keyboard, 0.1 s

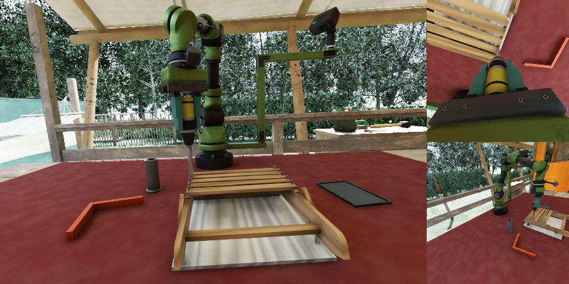R -62 29 468, 0 100 1, -85 1 -52, 34. Camera 243, -1 16 99, 100 5 0

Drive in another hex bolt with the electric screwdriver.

> d1 r1 w1 j1 x10
